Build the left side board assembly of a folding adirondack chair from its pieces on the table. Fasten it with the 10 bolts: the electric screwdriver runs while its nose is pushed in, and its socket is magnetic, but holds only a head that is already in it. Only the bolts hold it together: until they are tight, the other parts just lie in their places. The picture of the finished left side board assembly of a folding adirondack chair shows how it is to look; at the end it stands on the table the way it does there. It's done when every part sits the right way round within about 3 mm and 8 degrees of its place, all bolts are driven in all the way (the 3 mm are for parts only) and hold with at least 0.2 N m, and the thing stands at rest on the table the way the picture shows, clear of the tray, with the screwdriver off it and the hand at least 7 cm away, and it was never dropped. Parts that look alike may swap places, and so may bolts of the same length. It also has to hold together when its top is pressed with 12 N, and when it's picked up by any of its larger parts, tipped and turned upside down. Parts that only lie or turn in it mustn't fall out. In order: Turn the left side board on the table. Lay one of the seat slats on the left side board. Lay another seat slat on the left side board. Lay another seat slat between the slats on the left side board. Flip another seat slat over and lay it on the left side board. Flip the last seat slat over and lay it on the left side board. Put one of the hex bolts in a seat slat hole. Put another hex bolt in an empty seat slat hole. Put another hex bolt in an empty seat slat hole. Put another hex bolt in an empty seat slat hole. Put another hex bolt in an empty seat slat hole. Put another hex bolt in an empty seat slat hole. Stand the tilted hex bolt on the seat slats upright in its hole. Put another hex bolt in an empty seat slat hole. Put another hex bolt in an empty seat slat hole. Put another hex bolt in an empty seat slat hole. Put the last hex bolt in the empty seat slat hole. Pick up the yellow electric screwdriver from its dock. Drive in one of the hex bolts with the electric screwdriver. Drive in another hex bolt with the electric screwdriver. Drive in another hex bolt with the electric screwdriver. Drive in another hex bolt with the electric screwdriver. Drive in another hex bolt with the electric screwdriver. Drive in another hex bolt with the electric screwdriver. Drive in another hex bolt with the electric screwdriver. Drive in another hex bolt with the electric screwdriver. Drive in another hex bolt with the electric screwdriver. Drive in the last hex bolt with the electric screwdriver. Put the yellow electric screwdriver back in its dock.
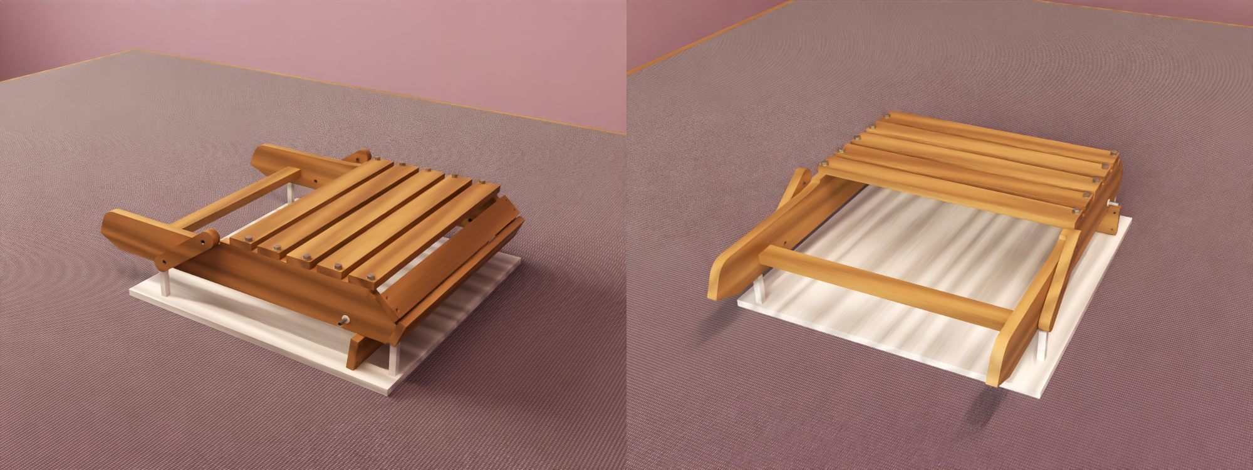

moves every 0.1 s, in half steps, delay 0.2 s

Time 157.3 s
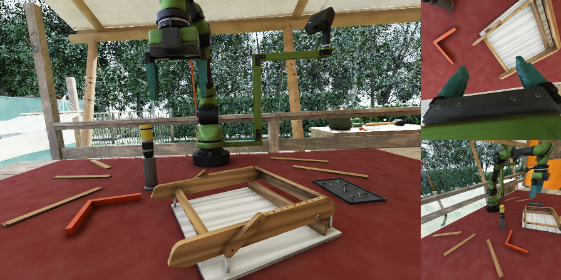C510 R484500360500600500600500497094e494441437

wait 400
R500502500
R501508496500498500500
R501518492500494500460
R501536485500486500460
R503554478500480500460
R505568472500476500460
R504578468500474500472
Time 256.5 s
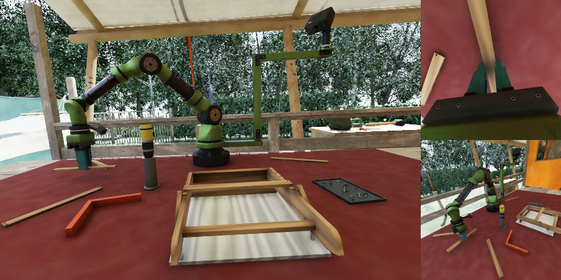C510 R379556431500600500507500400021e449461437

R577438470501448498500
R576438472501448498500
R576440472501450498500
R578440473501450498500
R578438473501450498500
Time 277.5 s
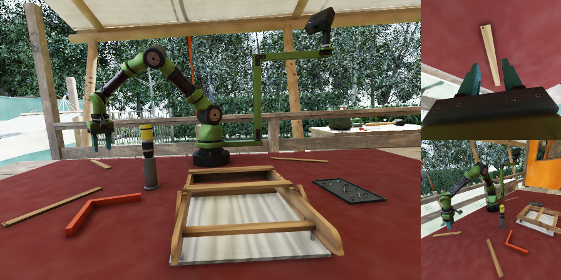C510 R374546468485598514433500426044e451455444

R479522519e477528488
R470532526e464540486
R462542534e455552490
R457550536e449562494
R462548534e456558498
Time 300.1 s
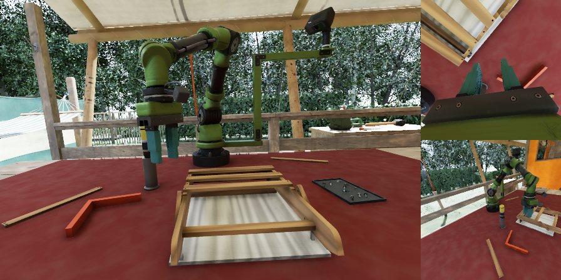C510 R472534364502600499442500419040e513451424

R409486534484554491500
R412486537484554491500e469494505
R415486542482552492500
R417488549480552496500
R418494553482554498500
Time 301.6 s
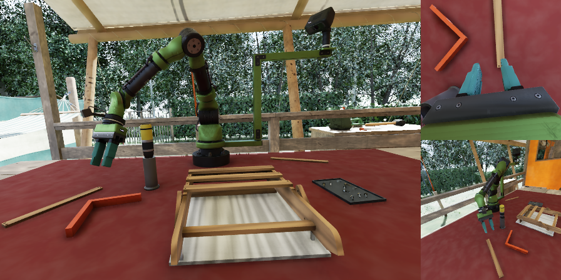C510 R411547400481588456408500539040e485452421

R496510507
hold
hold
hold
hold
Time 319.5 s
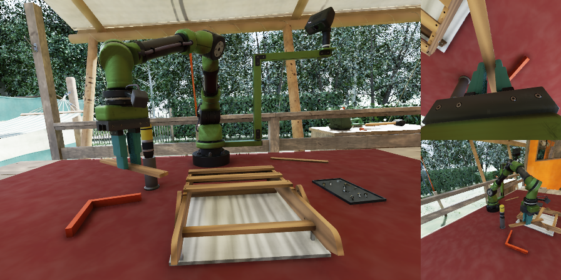C510 R456535356500600500445500416021e502456415

R602506495501466498500
R603506500501468498500
R603504506500470500500
R601504514500472500500
R595508518500474500500
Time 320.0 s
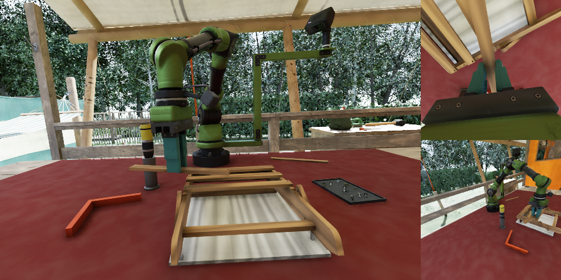C510 R484537353500600500475500403021e513453421

R588510520500476500500e534494526
R574516518501480498500
R552520515501486498500
R531522508500492500500
R515520505
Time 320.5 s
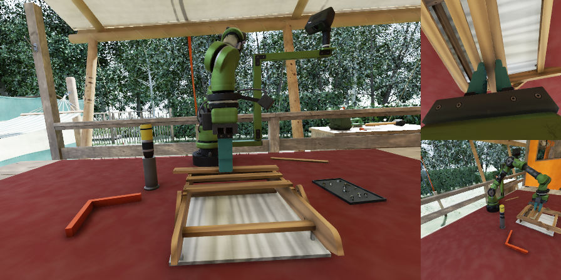C510 R507539357500600500497500400021e521451428

R504514501
hold
R498502499
hold
hold
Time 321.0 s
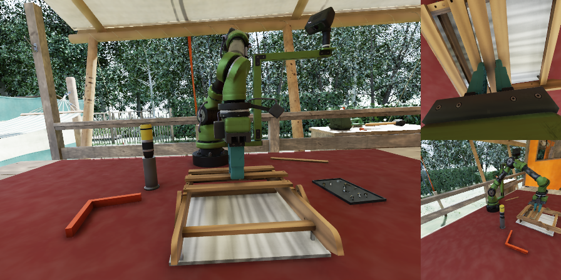C510 R513544359500600500503500400021e523452428

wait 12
R500502500
R500504500
R499506502
R499506502
R500506500
hold
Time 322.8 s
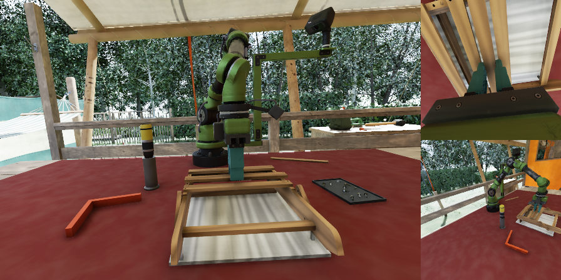C510 R513545359500600500502500400021e523452427

R502502501500498500500
hold
R500500500
hold
hold
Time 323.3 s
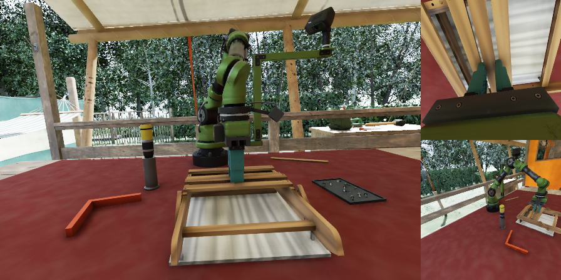C510 R513546359500600500503500400021e523452427

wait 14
R500502500500500500514
R500502500500500500507
hold
hold
hold
hold
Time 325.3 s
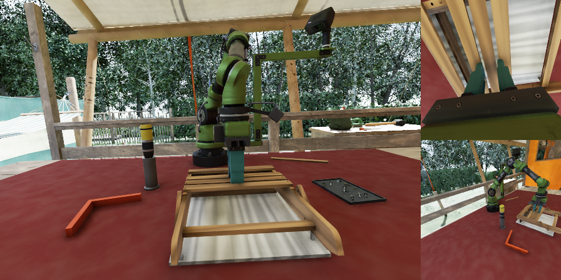C510 R513546359500600500503500400028e523452427

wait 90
R500496500
R500488500
R505482504500502500500
R515476513
R529476526501504504512
R546482538500506506500
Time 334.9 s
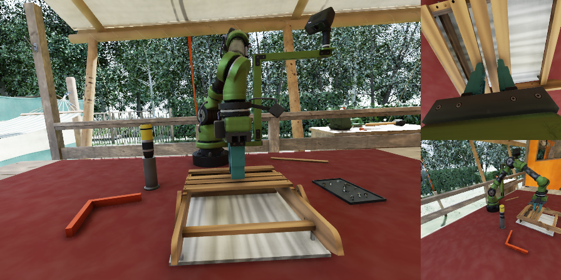C510 R514543360500600500502500400028e523451428

R559490551500508506500
R568496558500508506500
R573498561500508506500e498480544
R574500564502510507500e484480535
R574500564502510507500e485484527
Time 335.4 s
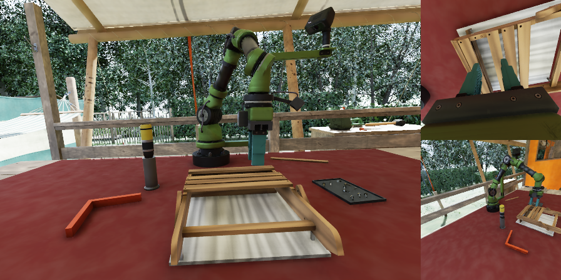C510 R529540372495600500496500400040e527447440

R575504566502510507500e491490520
R574506564501510509500e496494513
R574508564501510509500e500498506
R574510564500510506500e504502501
R574512564502510507500e510506495
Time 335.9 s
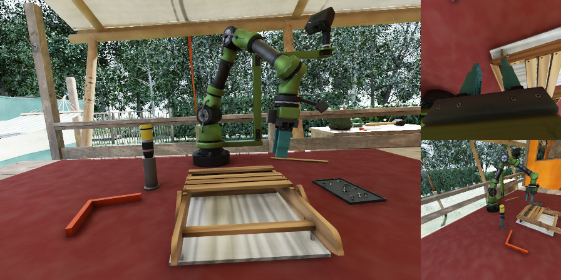C510 R549540390487599502487500401040e524443447

R573514561502510507500e516510488
R573514561502510507500e519514485
R575514562503510505500e528518486
R574514564503510505500e533522488
R573514566502510507500e537526485
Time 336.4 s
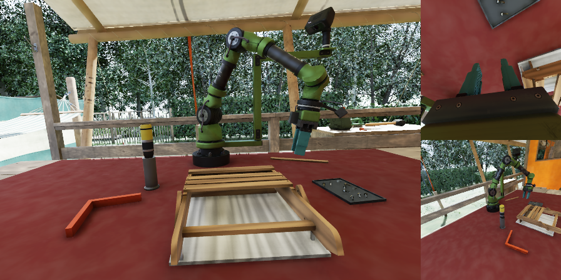C510 R569544407480598504478500402040e528445445

R574514564502508507500e541530484
R575516562502508507500e545536485
R572516563503510505500e547540486
R572514563503510505500e546546481
R574514564502510507500e551554485
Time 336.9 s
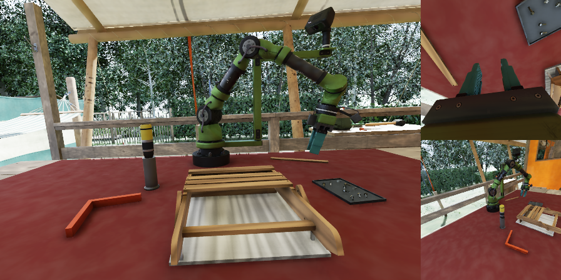C510 R590548424474596508470499405040e539453441

R575514562502510507500e556562489
R575516562503508505500e555568493
R569514558503508505500e553570498
R559512551503508505500e547566505
R544510539503506503500
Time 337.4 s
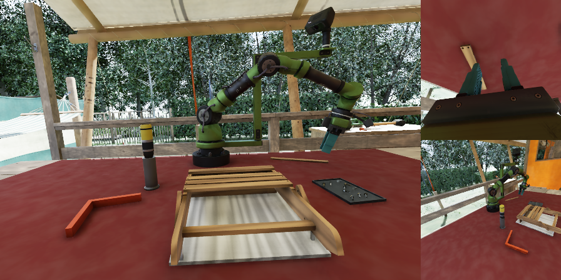C510 R610552441469594512462499408040e553468438

R528508524502504501500e523536507
R515504511
hold
R501500503500500500500
R500500500
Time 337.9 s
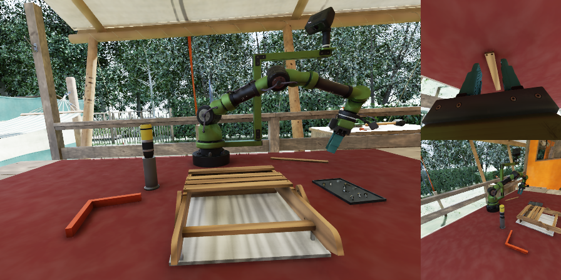C510 R619553448467593515458500409040e562481439

hold
hold
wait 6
R500502500501500503500
R497506501503500505500
R492512504505500510500e509526497
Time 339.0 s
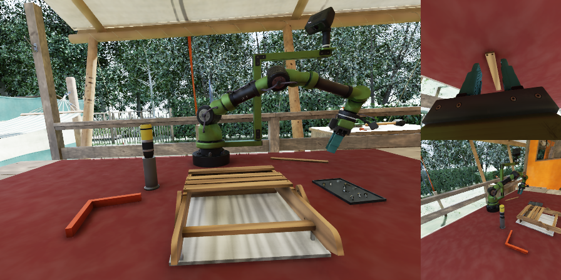C510 R619553449467593515458500409040e562481439

R487518506509500518500e517550493
R484526505511500525500e521570492
R483532507511500525500e521580494
R487532508508500520500e518576497
R491526503506500513500
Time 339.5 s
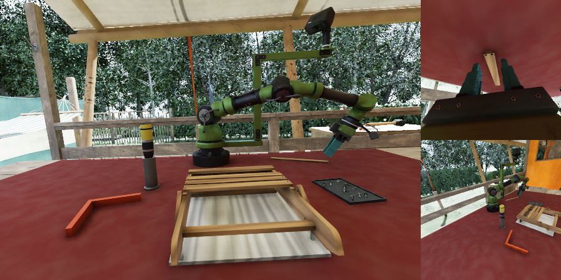C510 R616558450453586521458500409040e566491439

R496518501502500507500e506532502
R497512501
R500508500
hold
hold
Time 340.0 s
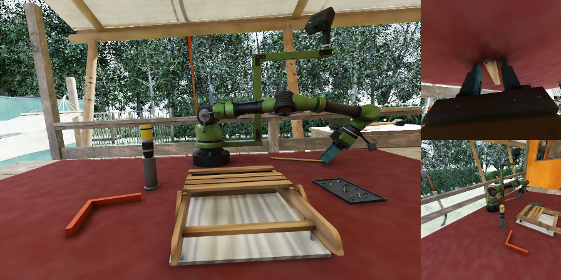C510 R614564451446581524458499409040e568504438

R500500500500500500497
hold
hold
hold
R500500500500500500497
hold
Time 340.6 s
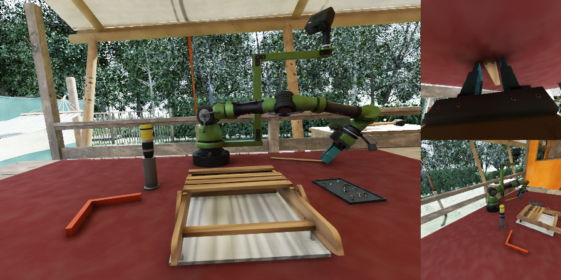C510 R614564451446581524458499409037e568504438

R500500500500500500497
hold
R500500500500500500497
hold
R500500500500500500497
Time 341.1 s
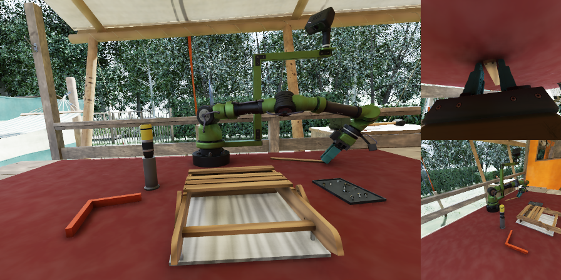C510 R614564451446581524458499409027e568504438

hold
R500500500500500500497
hold
R500500500500500500497
hold
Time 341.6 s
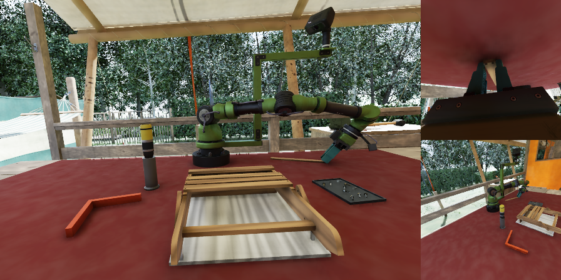C510 R614564451446581524458499409022e568504438

hold
R500500500500500500496
R500500500500500500509
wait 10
R500498500
R498490499501500498500
R498478499499498496500
R497456497496496492500
R496434494495496490500
R492416491494496487500
R490406492495494484500e462430473
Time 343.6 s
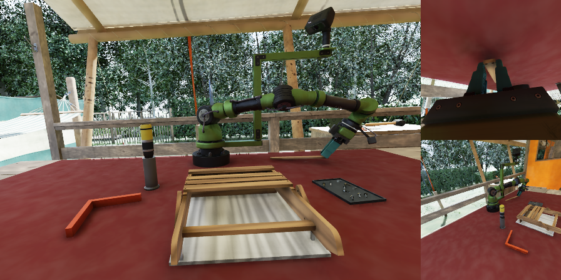C510 R614557450450584522459500409022e566499436

R487404489494492481500
R484406484491492476500
R483414482490490472500
R482426477489488469500e431442465
R483446480490490472500
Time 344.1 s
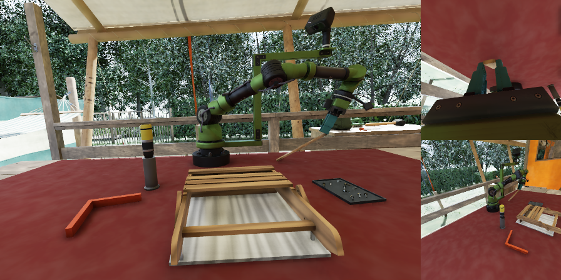C510 R610532447466593512466500406022e555479429

R486466485493490477500e443446494
R486476485496490480500e440412535
R487476483496494480500e439412545
R485470476495492471500e425424537
R478468472491486461500e401428533
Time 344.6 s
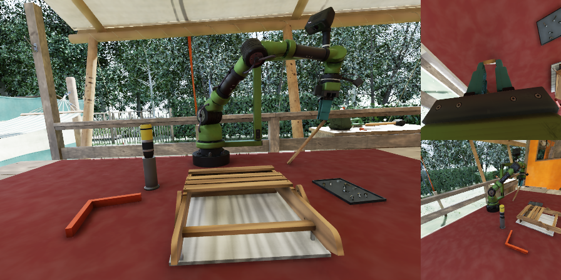C510 R606520442488599503475500403022e538461426

R473468466491484455500e386432541
R471474465494484454500e387440556
R475484467495484458500e406454564
R478492470497486463500e430468561
R480496472498488468500e444480549
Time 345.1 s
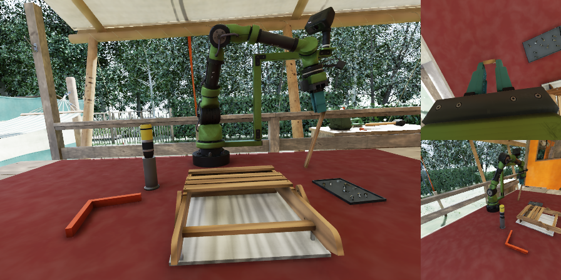C510 R599513434526597497488500401022e511442438

R480500470498488468500
R479502466500488466500
R476500465501488465500
R469502467501488465500
R462504469500488468500
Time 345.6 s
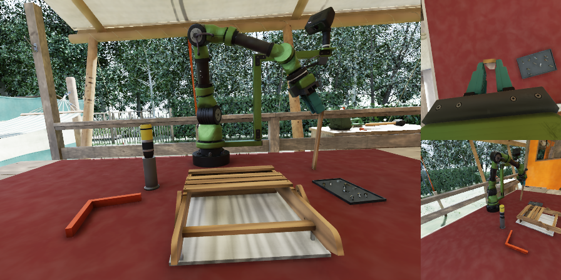C510 R593513426555583501500501400022e493438445

R451506476501492477500
R440510483501494490500
R433514487499498502500
R425520490499500510500e442520517
R420526493499500516500
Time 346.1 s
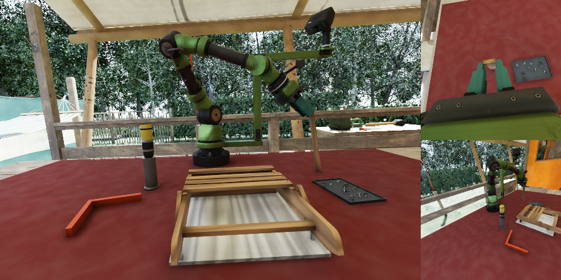C510 R582514420571570506509500400022e469449433

R416532494499500523500
R415540491498500527500e463514522
R413548491498500531500e463526503
R415558491497500535500e479514506
R419566491497500537500
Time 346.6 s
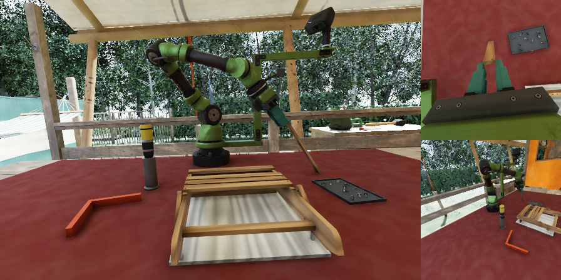C510 R558523417558581505509500400022e455454440

R427574491498500539500e526476511
R435580492496500539500
R447584495497500537500
R455584496497502537500e583464478
R465580497495500534500
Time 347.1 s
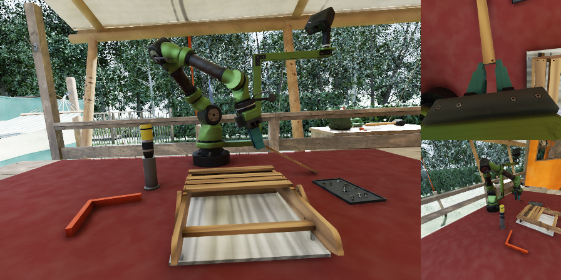C510 R538542415528596503509500400022e457452441

R475572498496500530500
R484558497497500522500
R489544496498500514500
R494532500
R497522501499500502500
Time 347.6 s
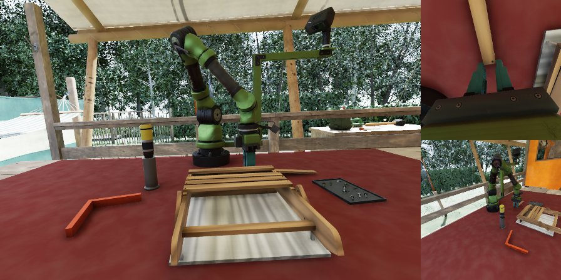C510 R531561415501600500509500400022e479446433

R500514500
R500508500
hold
hold
hold
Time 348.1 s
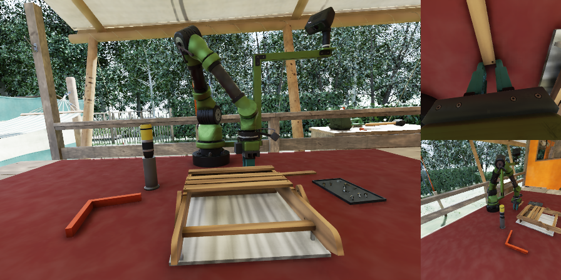C510 R530566415499600500509500400022e483448428

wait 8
R500500500500500500515
R500500500500500500514
hold
hold
hold
R506500500
R515498501
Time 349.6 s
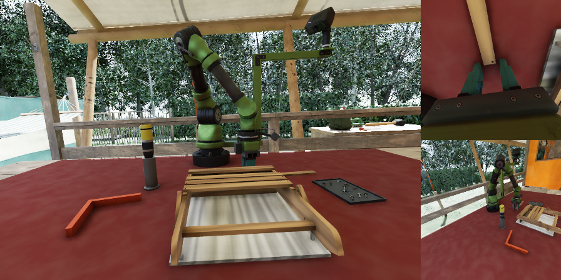C510 R530566415499600500509500400036e483448428

R528496503e513508485
R547496505
R563496506
R578496506
R582498508e552520469
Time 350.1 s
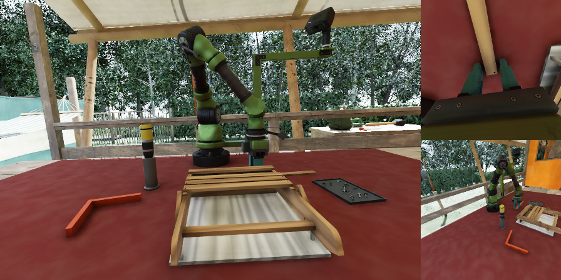C510 R538565415499600500509500400036e487449425

R575500508
R561502507
R547504505
R531504502
R516502501
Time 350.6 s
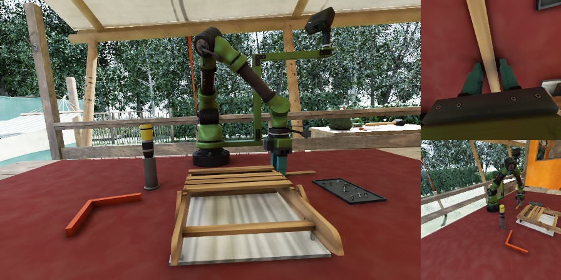C510 R557565417499600500509500400036e500454418

R506502500
hold
R500500500
R500500500500500500464
hold
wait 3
